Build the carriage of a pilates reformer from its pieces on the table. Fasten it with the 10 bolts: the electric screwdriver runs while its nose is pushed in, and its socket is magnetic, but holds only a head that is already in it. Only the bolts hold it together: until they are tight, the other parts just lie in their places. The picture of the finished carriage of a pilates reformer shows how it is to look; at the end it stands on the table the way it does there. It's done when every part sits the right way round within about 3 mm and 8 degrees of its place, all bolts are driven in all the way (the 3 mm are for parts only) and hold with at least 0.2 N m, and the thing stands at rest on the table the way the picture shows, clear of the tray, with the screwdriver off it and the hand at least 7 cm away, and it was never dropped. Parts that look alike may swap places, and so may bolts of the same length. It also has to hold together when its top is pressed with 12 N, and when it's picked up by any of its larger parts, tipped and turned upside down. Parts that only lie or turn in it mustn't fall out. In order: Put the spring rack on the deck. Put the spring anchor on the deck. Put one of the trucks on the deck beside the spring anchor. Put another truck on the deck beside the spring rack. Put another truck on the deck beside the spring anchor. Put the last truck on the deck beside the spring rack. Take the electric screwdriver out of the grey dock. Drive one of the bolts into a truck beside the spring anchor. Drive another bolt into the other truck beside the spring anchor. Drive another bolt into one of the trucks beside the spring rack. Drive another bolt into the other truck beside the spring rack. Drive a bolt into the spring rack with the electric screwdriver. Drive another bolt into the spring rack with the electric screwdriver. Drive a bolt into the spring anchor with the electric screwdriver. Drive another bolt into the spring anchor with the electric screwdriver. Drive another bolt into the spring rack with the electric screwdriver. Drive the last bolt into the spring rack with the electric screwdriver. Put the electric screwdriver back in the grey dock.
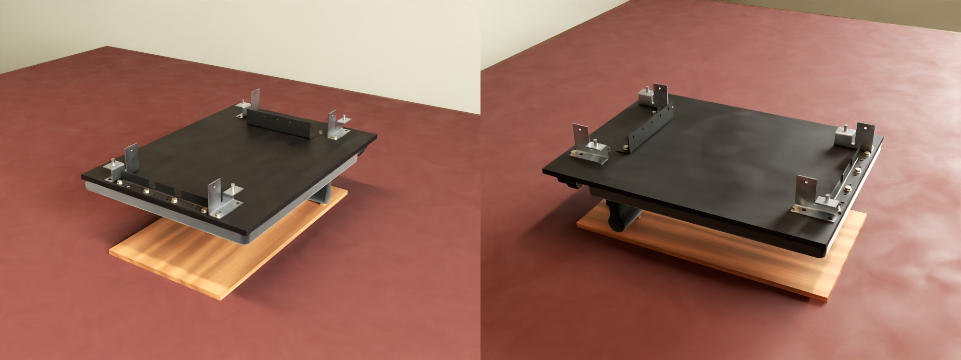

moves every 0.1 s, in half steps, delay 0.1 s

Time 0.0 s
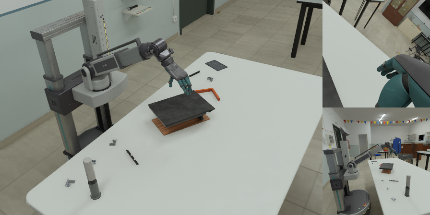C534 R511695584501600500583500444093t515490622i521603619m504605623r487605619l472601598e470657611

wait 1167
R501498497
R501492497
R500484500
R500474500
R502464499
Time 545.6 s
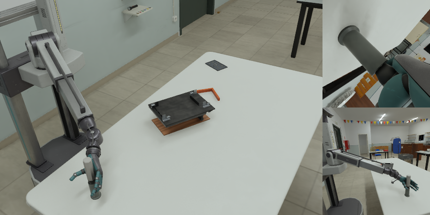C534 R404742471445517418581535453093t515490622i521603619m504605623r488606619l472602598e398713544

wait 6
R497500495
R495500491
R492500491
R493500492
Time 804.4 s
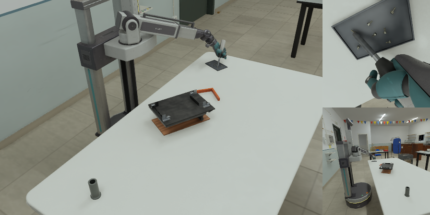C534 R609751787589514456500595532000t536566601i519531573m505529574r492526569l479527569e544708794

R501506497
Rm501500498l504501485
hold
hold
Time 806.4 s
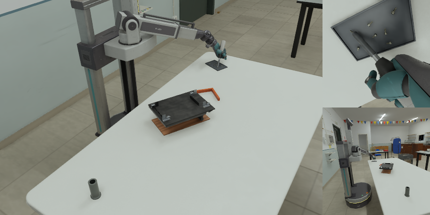C534 R609752787589515456500595531000t537565602i519531574m506529574r492526569l479527569e545709794

Ri500500490
hold
hold
hold
Rr500503482
Rt498506497
hold
hold
hold
Ri501499491l503500484
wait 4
Rl504501484
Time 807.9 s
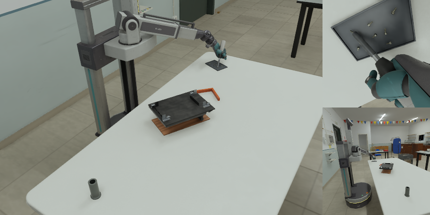C534 R609752787588515456500595531000t537565602i519532573m506529574r492526569l479527569e545709794

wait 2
Rt497507496
hold
R502500492502506499500
R505500485502514499500l503501484
R509500479503520501500
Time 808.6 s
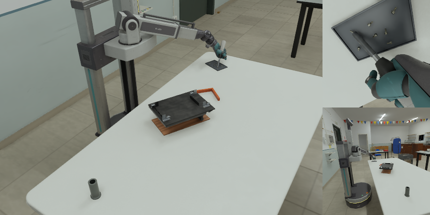C534 R609752786587514453501595531000t536565602i519532573m506529574r492526569l479527569e545709794

R511500475503526501500m500500499l503500484
R510500473502530499500
R510500473502532499500
R509500472502532499500
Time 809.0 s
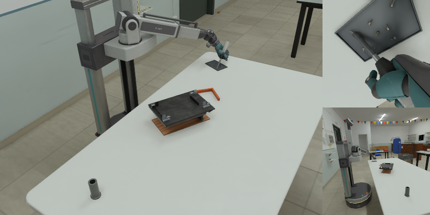C534 R611752780576515437506595530000t536565602i519532573m506529574r492526569l479527569e551709796

R508500470502532499500
R507500468501534497500l504501484
R504500467501534497500m500500498
R503500468502532499500l503500484
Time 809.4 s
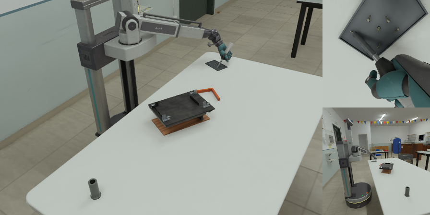C534 R612752773559515421513595527000t536565602i519532573m505529574r492526569l479527569e558709799

R502500471502530499500l503501484
R501500474502526496500l503500484
R499500478502520496500t498507496
R498500485501512497500l504501484
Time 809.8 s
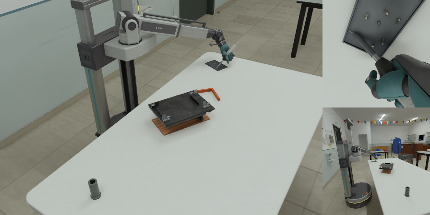C534 R611752768542515410518595525000t536565602i519532573m505529574r492526569l479527569e566710799

R500500493501506497500l503500484
Rr501503483l504501484
Rl503500484
hold
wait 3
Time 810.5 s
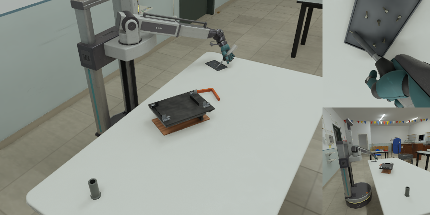C534 R611753766538515409518595524000t537565602i519532573m505529574r492526569l479527569e568710798

Ri500499491l503501484
hold
hold
hold
Rr500503482
Ri500498491
hold
hold
hold
Rt497507496
hold
hold
Ri501499491
hold
hold
hold
hold
hold
Rl504501484
hold
hold
Rm501500498
hold
Rl503500484
hold
hold
Rm500500498
Rl504501484
Rl503501484
Rl504501484
Rl503500484
hold
Rm499500498l504501484
Ri500499490
Rt498507495l503501484
Rl503501484
hold
Rt498507496
Rm501500498
hold
hold
hold
hold
hold
Ri501500490
Rm500499498
Rr500503483
hold
hold
Rm500500498
Ri501499491
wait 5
Rl503500484
hold
hold
Ri500499491
hold
Rt497507496
Rm500501498
hold
hold
hold
Rm500500498
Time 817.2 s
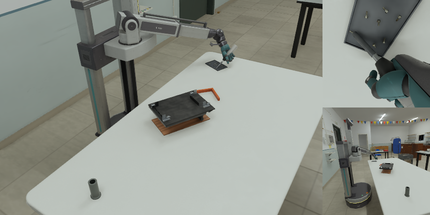C534 R611753766538515409518595524000t536565602i519532573m505529574r492526569l479527569e568710798

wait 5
Rm500499498
R498498497i501499491
R494498494
R498504497498500504500l504500484
R504514500493500516500
R510520501488500523500
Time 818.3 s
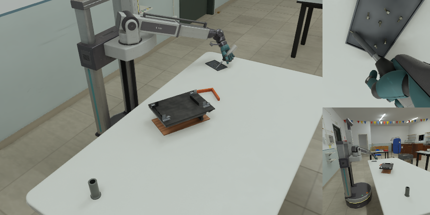C534 R610753766537515408516596522000t536565602i519532574m505529574r492526569l479527569e568710798

R511522503486498524500
R506520503496494521500l504501483
R504516502512488516500l503500484
R500506500511492507500l504501484
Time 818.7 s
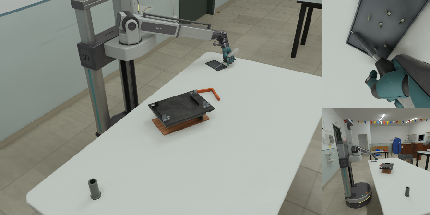C534 R612758768537516409498599517000t536565602i519531574m505529574r492526569l479527569e575714802

R497496495494504494500
R495490491481512488500
R493488492478514485500
R494494494
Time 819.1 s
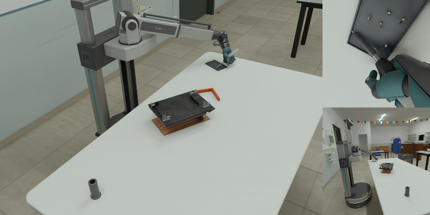C534 R612757767534510406501599511000t536565602i519532574m505529574r492526569l480527569e576715803

R496504498507494500500
R502504499516490507500
R505500501m501500498l503501484
R511492503i500499491
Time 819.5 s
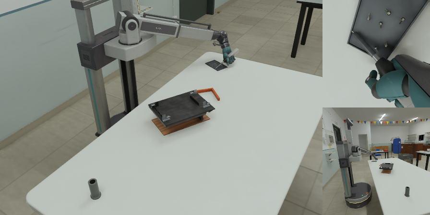C534 R612757767535512407500599513000t536565602i519532574m505529574r492526569l480527569e576715803

R518482508
R519478510502498499500
R518480508
R512486505
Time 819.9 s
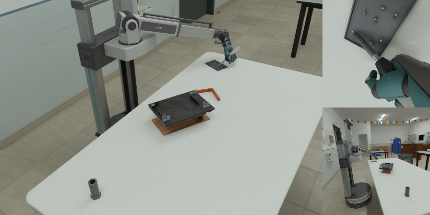C534 R616754769536512407501599513000t536565602i519532574m506529574r492526569l479527569e578713804

R505492501m500501498
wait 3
Rm499500498
hold
hold
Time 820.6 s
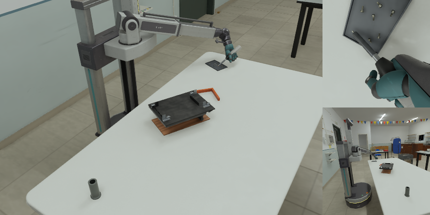C534 R617753770536512407501599513000t536565602i519532574m505529574r492526569l479527569e580712805

hold
Ri501499491
hold
Rm501499498
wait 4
Rr500503482
hold
hold
Rm500500498l503501485
hold
Rl502501485
Rl503501485
Rl502500485
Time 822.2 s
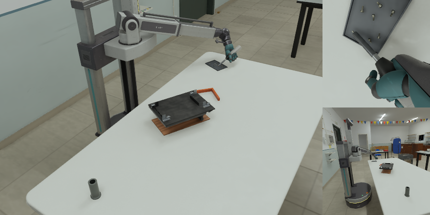C534 R617753770536512407501599513000t536565602i519532574m506529574r492526569l479527569e580712805

Ri500498491l503500485
Rt498507496
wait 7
Rl504501485
Ri501499490
Rm499500498
hold
Rl503501484
hold
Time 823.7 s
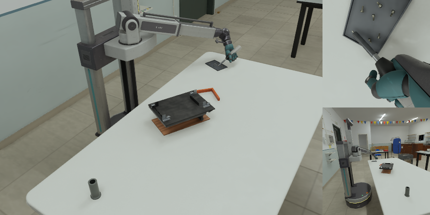C534 R617753770536512407501599513000t537565602i519531574m505529574r492526569l480527569e580712805

Rm500500498
hold
Rm501500498
Rt497507496
Rr501503483l503500485
hold
Rl503501484
hold
Ri500499490
hold
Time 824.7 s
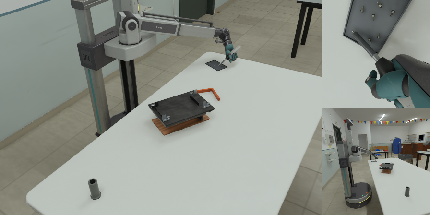C534 R617753770536512407501599513000t536565602i519531574m506529574r492526569l479527569e580712805

hold
Rr500503483
hold
hold
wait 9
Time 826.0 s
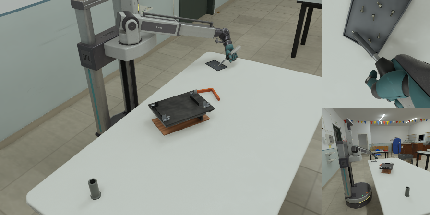C534 R617753770536512407501599513000t536565602i519531574m506529574r492526569l479527569e580712805

Rm499500498
hold
hold
hold
hold
Rm501501498
Rr500503482
Ri501498490
Rm500500498
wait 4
Rm500499498
hold
Rt498507496
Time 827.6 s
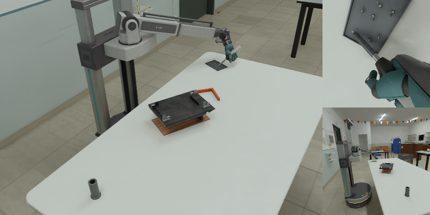C534 R617753770536512407501599513000t536565602i519531574m505529574r492526569l479527569e580712805

hold
hold
hold
hold
Ri500499490
Rr499503483
hold
hold
hold
hold
Rr500503483
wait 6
Rm501500498
Rr501503483l503501483
hold
Ri501499490
Rm500500498
hold
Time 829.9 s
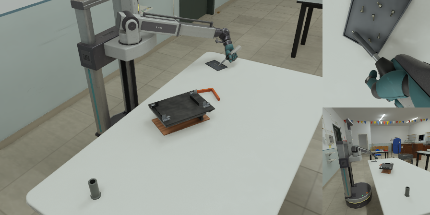C534 R617753770536512407501599513000t537565602i519531574m506529574r492526569l479527569e580712805

hold
hold
hold
Rr500503482
hold
Rm499500498
Rt497507496
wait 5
Ri500499490m501500498l504501483
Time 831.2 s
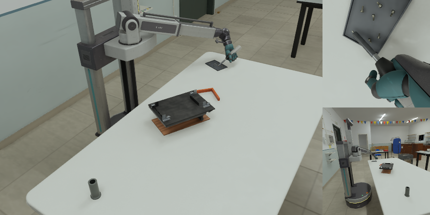C534 R617753770536512407501599513000t537565602i519531574m505529574r492526569l480527569e580712805

hold
Rt497507495
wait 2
Rl503500484
hold
Rt497506497
hold
R498494497503500498500
R495484491503502498500r499503483
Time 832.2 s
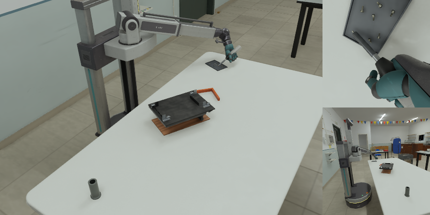C534 R617753770536512407501599513000t536566602i519531574m506529574r492526569l479527569e580712805

R487474477501506497500
R476472458497512495500
R463474440495518491500m500501498
R454474428495522487500r500503483
